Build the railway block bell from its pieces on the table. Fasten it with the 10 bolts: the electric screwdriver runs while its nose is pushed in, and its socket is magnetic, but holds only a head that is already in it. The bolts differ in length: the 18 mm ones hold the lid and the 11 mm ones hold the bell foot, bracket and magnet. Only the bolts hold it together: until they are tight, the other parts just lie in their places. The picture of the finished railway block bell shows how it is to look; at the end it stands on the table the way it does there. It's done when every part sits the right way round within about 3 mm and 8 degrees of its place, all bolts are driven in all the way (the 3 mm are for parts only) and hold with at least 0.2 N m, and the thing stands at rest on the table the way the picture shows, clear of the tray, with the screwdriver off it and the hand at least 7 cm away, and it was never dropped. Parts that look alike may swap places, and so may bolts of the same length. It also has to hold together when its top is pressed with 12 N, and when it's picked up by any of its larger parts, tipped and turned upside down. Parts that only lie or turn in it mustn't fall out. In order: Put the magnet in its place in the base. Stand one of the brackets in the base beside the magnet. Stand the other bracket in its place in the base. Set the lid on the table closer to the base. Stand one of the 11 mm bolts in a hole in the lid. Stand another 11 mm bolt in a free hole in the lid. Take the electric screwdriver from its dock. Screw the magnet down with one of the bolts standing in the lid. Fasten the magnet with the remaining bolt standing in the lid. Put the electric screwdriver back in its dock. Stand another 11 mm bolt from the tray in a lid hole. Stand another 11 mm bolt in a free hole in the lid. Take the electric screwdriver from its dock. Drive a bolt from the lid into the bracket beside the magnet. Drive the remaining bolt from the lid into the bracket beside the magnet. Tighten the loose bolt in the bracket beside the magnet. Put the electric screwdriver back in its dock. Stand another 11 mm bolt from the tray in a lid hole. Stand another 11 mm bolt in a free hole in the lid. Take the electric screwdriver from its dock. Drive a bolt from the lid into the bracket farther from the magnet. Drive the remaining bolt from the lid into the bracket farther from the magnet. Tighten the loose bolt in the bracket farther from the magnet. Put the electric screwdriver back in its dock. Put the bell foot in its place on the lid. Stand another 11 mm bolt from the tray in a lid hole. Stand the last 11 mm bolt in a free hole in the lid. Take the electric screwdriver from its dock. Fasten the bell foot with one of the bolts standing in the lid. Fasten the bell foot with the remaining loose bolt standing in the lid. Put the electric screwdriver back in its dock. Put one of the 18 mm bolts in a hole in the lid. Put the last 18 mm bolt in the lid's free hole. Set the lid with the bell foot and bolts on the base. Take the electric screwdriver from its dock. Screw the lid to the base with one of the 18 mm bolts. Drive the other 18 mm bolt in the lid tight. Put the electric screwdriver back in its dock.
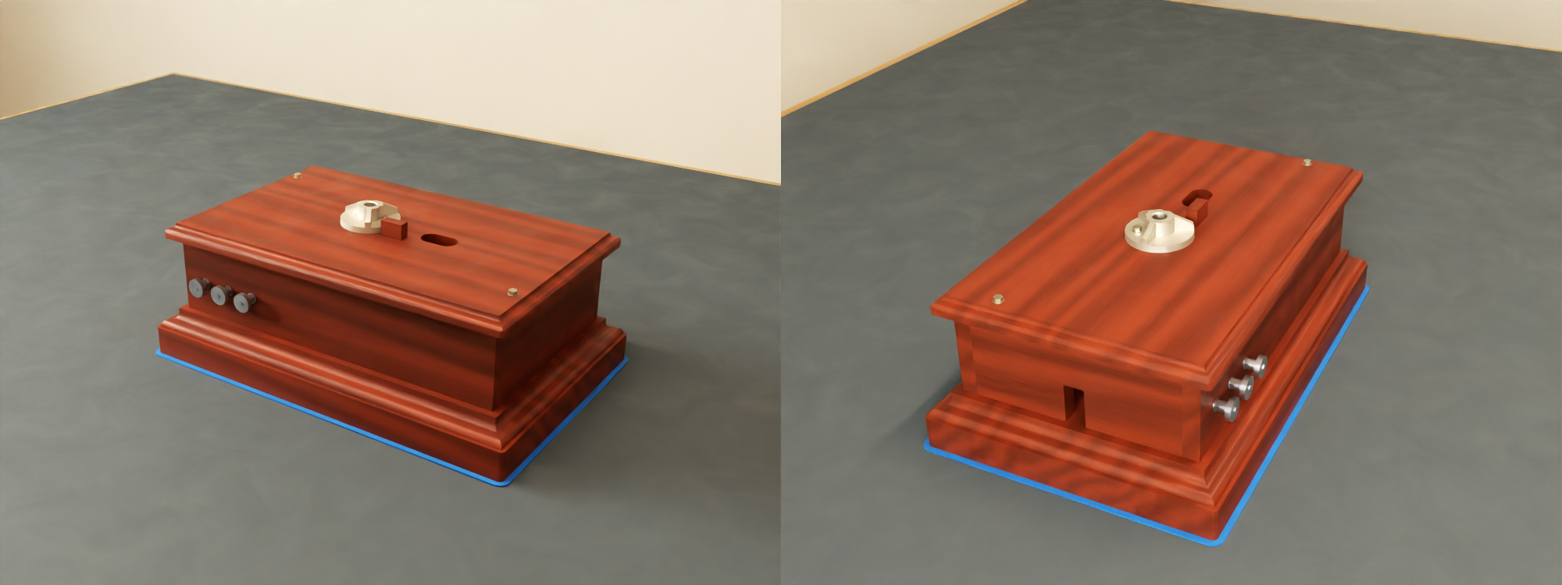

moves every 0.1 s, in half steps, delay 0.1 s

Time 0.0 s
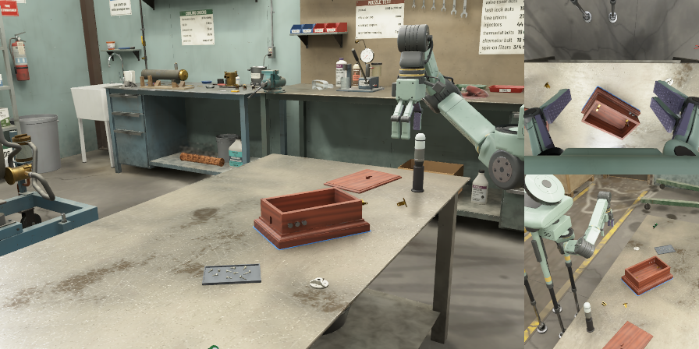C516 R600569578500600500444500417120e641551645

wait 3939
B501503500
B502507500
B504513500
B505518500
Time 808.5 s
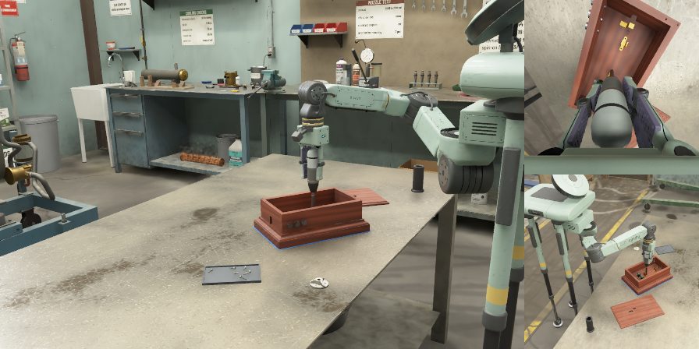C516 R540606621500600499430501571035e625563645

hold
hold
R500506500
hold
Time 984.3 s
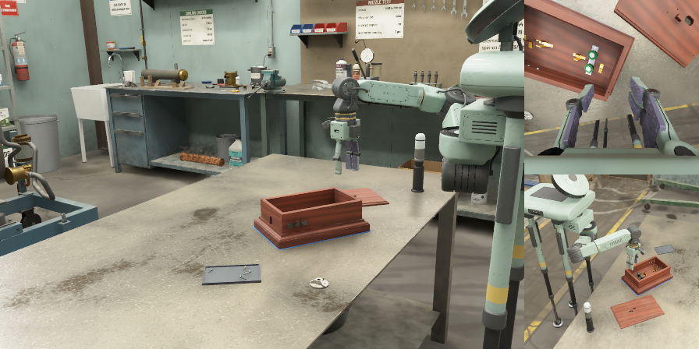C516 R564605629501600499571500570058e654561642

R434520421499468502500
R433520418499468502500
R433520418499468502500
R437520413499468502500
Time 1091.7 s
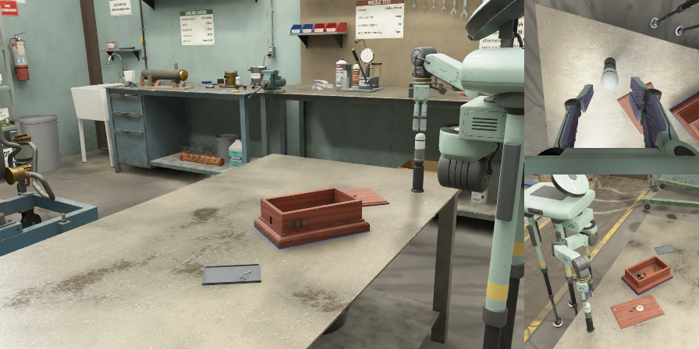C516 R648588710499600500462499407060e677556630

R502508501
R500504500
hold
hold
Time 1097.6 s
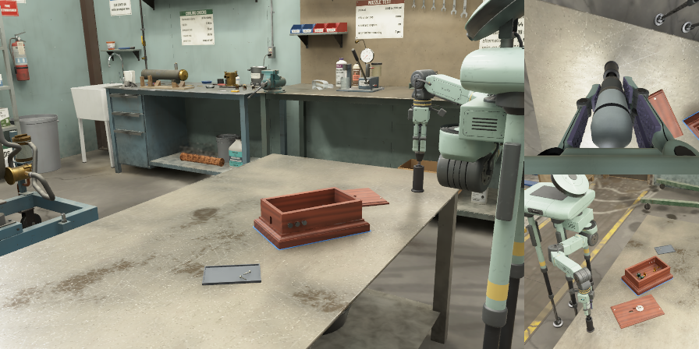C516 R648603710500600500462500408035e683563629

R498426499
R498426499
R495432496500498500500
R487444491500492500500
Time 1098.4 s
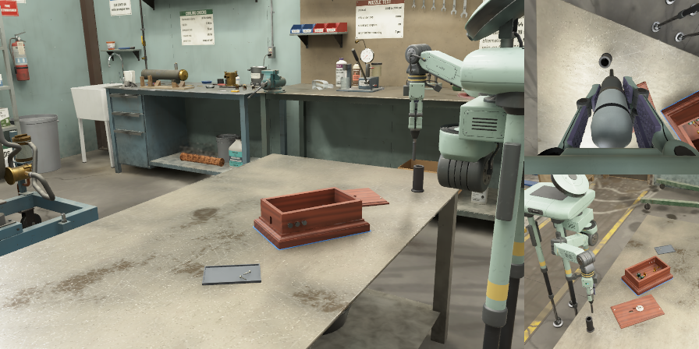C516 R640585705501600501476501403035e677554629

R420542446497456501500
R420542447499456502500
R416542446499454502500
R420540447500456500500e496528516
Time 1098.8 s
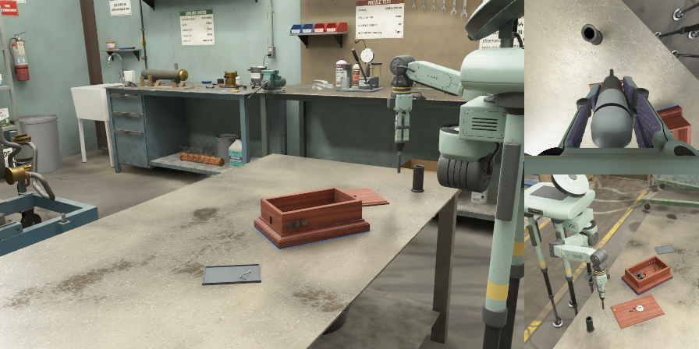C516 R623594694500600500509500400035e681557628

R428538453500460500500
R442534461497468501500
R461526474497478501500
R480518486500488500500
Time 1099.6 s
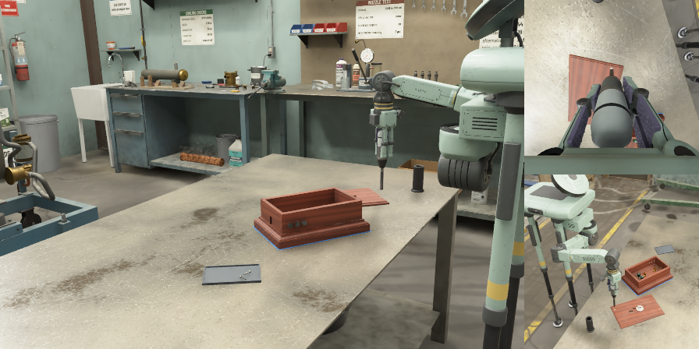C516 R607605683500600500539500408035e679564632

hold
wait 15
R500502500
R498512499
R498524499
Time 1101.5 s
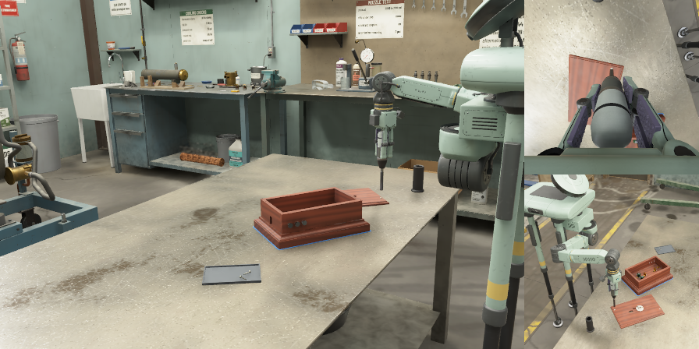C516 R607606683500600500539500408035e679564632

R500532500
R501530498
R501522498
R500512500
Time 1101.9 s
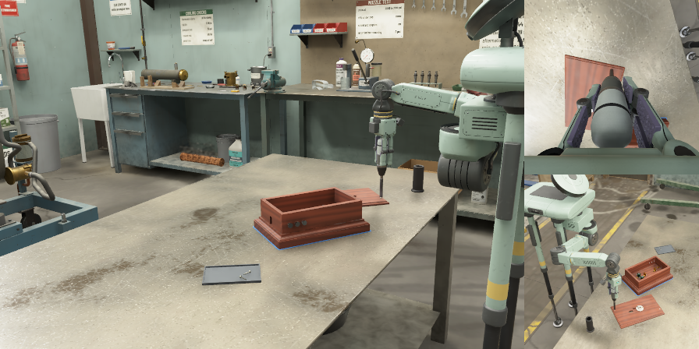C516 R607613683500600500539500408035e680567632

R500508500
R499510502
hold
hold
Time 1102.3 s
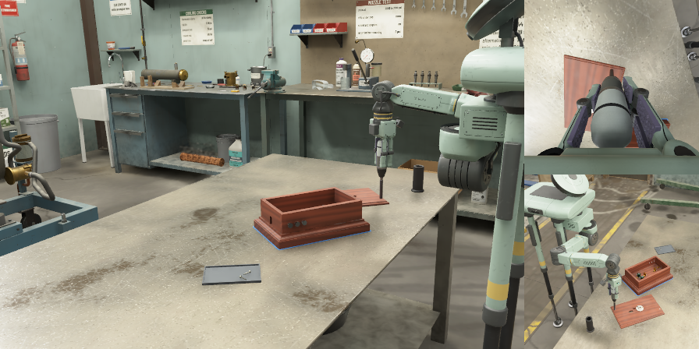C516 R607614683500600500539500408035e680568633

hold
hold
hold
hold
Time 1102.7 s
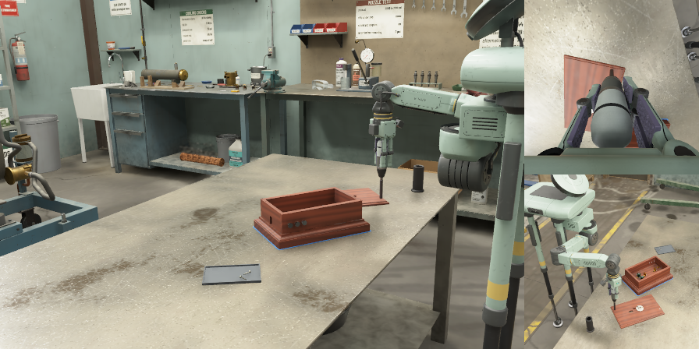C516 R607613683500600500539500408035e680568633

hold
hold
hold
hold
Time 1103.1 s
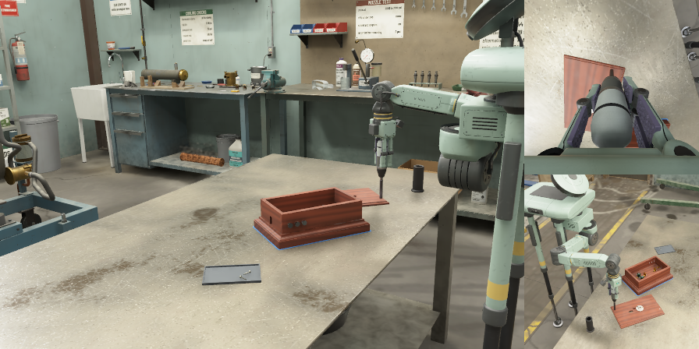C516 R607613683500600500539500408035e680568633

R500504500
R500502500
R500498500
R500494500
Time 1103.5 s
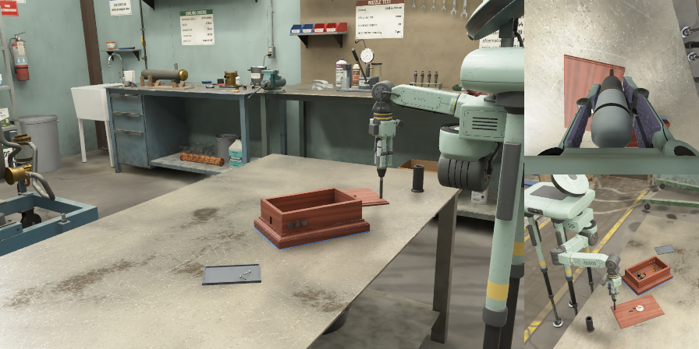C516 R607613683500600500539500408035e680568633

R500490500
R500482500
R498476499
R493474502
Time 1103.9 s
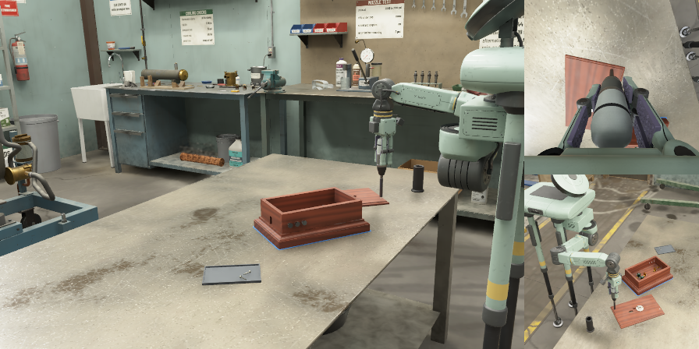C516 R607611683500600500539500408035e680567632

R480476503500498500500
R459480506500494500500
R438484510500492500500
R419490516500490500500
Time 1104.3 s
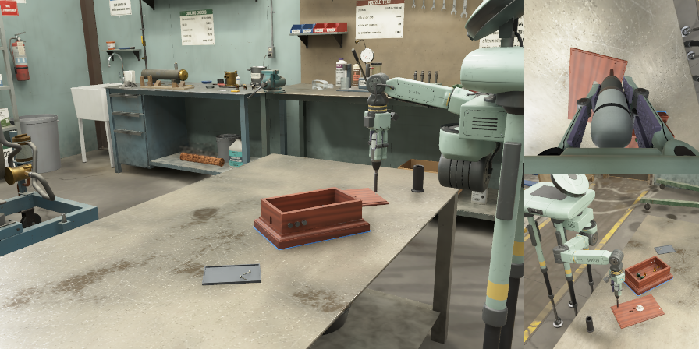C516 R598606684500600500542500409035e672564636

R407492518502490501500
R405492517502490501500
R415494514502490501500
R432502510502492501500
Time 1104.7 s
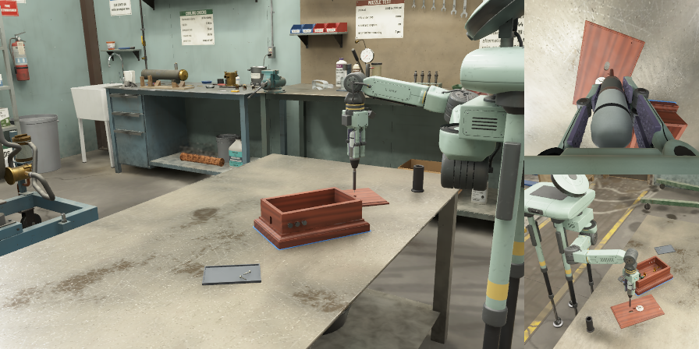C516 R581605687500600499548499412035e659563642

R454508508501494503500
R474512505
R489510502
R498506499
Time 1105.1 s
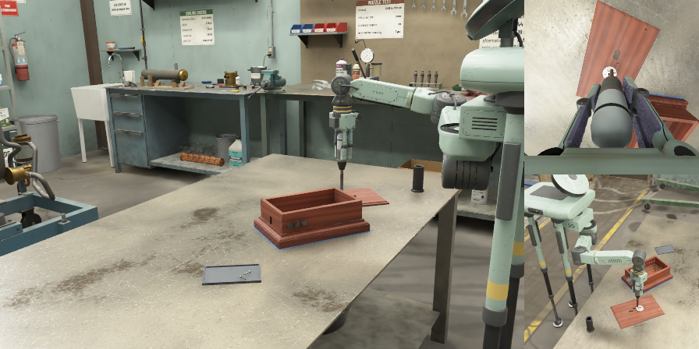C516 R572608689499600500551500414035e649564645

R501502498
R500500500
hold
hold
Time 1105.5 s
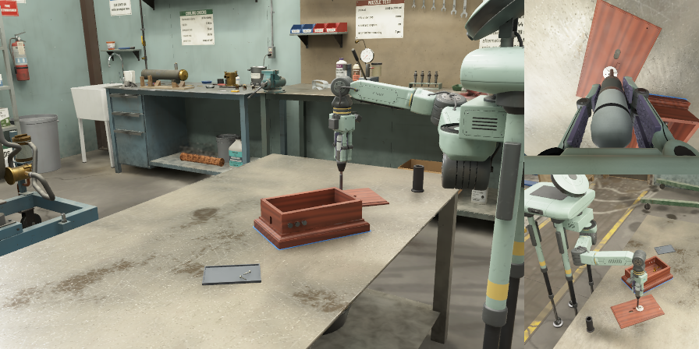C516 R572609689499600500551500414035e649564645

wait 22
R502498501
hold
hold
R501498498
hold
R500500500
R500504500
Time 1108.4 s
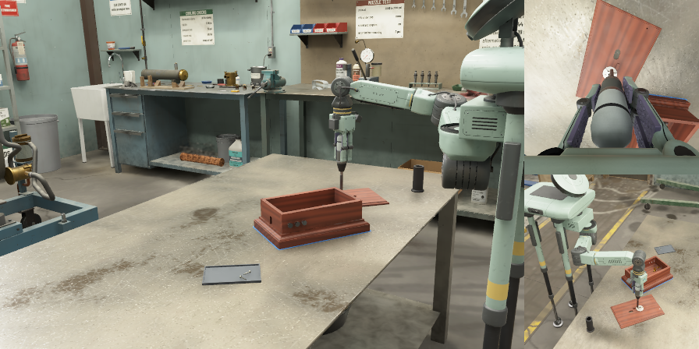C516 R572609689499600500551500414035e649564645

R500506500
hold
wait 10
R500498500
R498502499
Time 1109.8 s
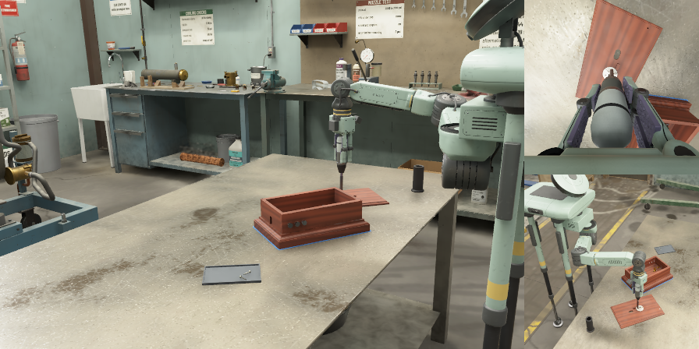C516 R572610689499600500551500414035e649565645

R498506499
R500506500
R500504500
R500506500
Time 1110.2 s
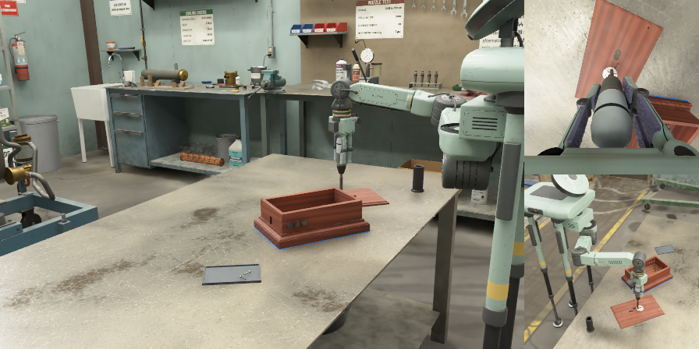C516 R572611689500600500551500414035e649565645

R500508500e501512503
hold
hold
hold
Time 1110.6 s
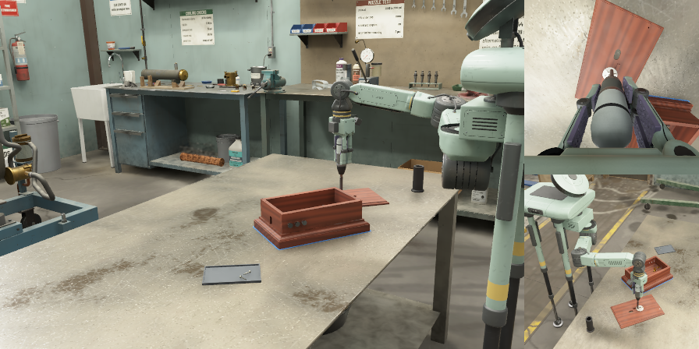C516 R572611689499600500551500414035e649567645

R500506500
hold
hold
hold
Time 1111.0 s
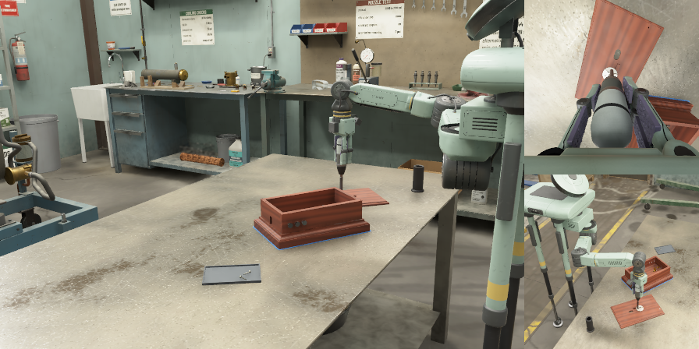C516 R572611689499600500551500414035e649567645

hold
R500506500
hold
hold
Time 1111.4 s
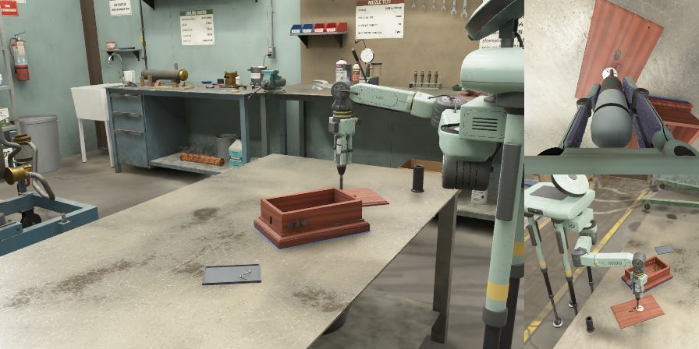C516 R572612689499600500551500414035e649567645

hold
R500506500
hold
hold
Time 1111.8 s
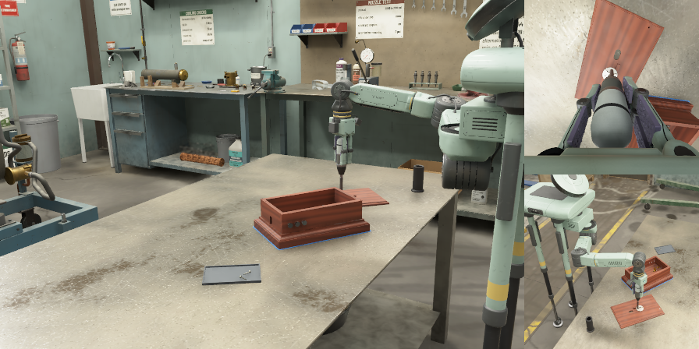C516 R572612689499600500551500414035e649567645

R499506502
hold
R500506500
hold
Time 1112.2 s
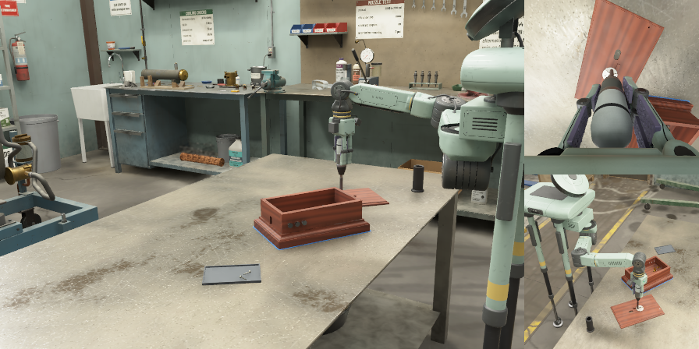C516 R572612689499600500551500414035e649567645

R500506500
hold
hold
hold
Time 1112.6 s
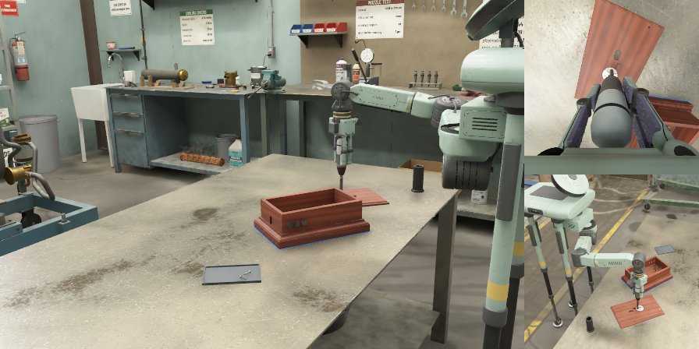C516 R572612689499600500551500414035e649567645

R500506500
hold
hold
hold
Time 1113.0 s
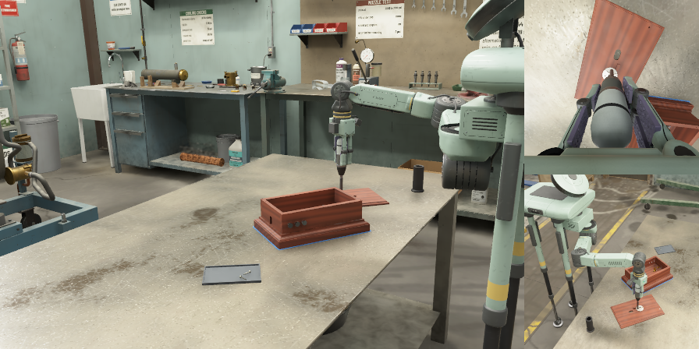C516 R572612689499600500551500414035e650567645

R500506500
hold
hold
R499506502
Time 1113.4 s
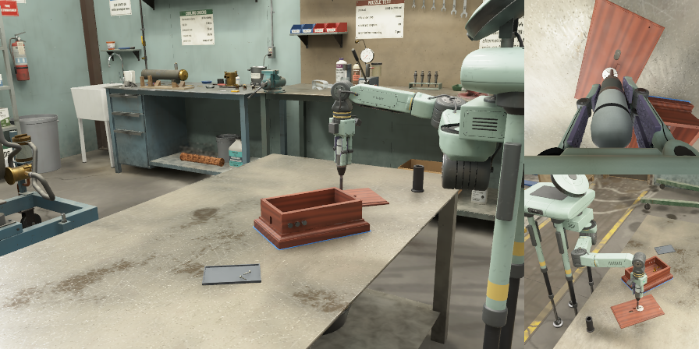C516 R572612689499600500551500414035e650567645

hold
R500506500
hold
R500506500
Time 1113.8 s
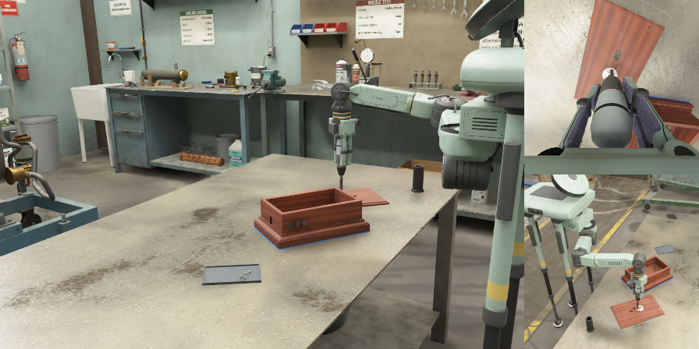C516 R572612689499600500551500414035e649567645

hold
hold
hold
R500508500
